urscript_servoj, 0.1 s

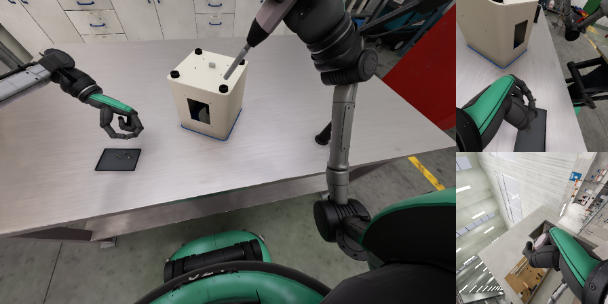R joints 25 17 8 129 118 -43 36, 423 -126 437, -29 84 46, 91 10 39, 0, tips 35 60 105, 20 36 72, 5 36 72, -9 33 70, -22 30 68. L joints 87 41 -82 64 125 -98 -33, 481 193 69, -75 2 -66, -20 95 25, 0, tips 18 -41 105, 19 -54 107, 7 -44 63, -10 -43 56, -22 -42 51. Torso joints 171. Base. Camera 170 -18 438, 51 -15 -85, -21 -98 5
servoj([0.4381, 0.2970, 0.1367, 2.2456, 2.0676, -0.7517, 0.6275]) # right
rq_move(255) # right
set_thumb([0.035, 0.060, 0.105]) # right
set_index([0.020, 0.036, 0.072]) # right
set_middle([0.005, 0.036, 0.072]) # right
set_ring([-0.009, 0.033, 0.070]) # right
set_little([-0.022, 0.030, 0.068]) # right
servoj([1.5164, 0.7137, -1.4258, 1.1088, 2.1806, -1.7166, -0.5830]) # left
rq_move(255) # left
set_thumb([0.018, -0.041, 0.105]) # left
set_index([0.019, -0.054, 0.107]) # left
set_middle([0.007, -0.044, 0.063]) # left
set_ring([-0.010, -0.043, 0.056]) # left
set_little([-0.022, -0.042, 0.051]) # left
set_torso([0.171])
set_base([0.000, 0.000, 0.0000])

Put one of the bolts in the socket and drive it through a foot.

servoj([0.4118, 0.2596, 0.0665, 2.2587, 2.0254, -0.7282, 0.5779]) # right
set_thumb([0.033, 0.073, 0.097]) # right
set_index([0.020, 0.042, 0.052]) # right
set_middle([0.006, 0.041, 0.051]) # right
set_ring([-0.009, 0.040, 0.047]) # right
set_little([-0.022, 0.040, 0.045]) # right
servoj([1.5120, 0.6654, -1.4249, 1.0472, 2.2149, -1.7436, -0.5026]) # left
set_thumb([0.018, -0.043, 0.104]) # left
set_index([0.020, -0.050, 0.104]) # left
set_middle([0.007, -0.045, 0.063]) # left
set_little([-0.022, -0.041, 0.051]) # left
set_base([0.000, 0.000, -0.0004])
